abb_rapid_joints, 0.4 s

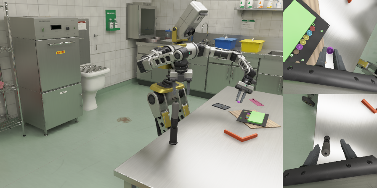R joints 81 63 -57 69 -93 112 -121, 463 -455 1042, -3 16 -99, 79 60 7, 60. L joints 79 48 -96 90 -69 54 -17, 486 143 874, 4 -55 -83, -74 -58 35, 20. Torso joints 407. Base. Camera 1276 -1446 1443, -72 63 -31, 65 76 2
T_ROB_R: MoveAbsJ [80.8,63.1,-57.2,69.5,-93.4,112.4,-121.3], vmax, fine, tool0;
T_ROB_R: g_MoveTo 59.6;
T_ROB_L: MoveAbsJ [79.1,48.4,-95.6,89.5,-69.3,53.9,-16.9], vmax, fine, tool0;
T_ROB_L: g_MoveTo 19.7;
Set_torso [407.1];
Set_base [0.0,0.0,0.0];

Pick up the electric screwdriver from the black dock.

T_ROB_R: MoveAbsJ [82.2,63.5,-60.1,66.7,-103.0,109.2,-134.0], vmax, fine, tool0;
T_ROB_L: MoveAbsJ [85.1,42.8,-103.4,84.4,-78.6,58.3,18.1], vmax, fine, tool0;
T_ROB_L: g_MoveTo 17.1;
